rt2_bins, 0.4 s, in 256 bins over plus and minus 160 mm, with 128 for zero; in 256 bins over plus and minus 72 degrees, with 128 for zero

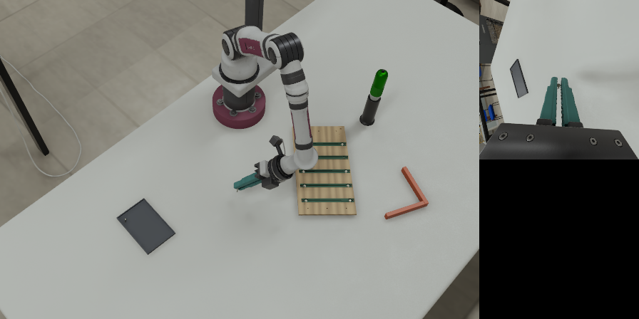R 232 -227 55, -54 -42 -73, 44 59 -67, 6. Camera 769 -769 1345, -39 39 -83, 71 71 0

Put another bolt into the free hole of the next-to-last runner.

0 137 178 127 142 155 187 255
